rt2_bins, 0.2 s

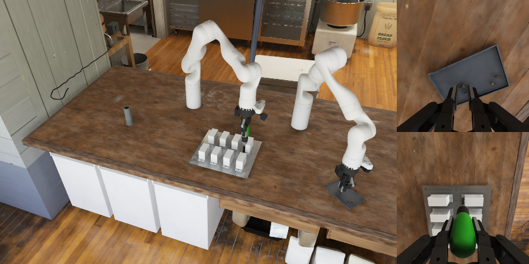R 459 103 204, 0 0 -100, 100 -2 0, 34. L 512 580 46, 0 0 -100, 90 43 0, 19. Camera 1689 368 1190, -72 -30 -62, -36 93 -3

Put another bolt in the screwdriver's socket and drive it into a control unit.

0 127 128 127 128 128 128 182 128 128 128 128 128 128 198
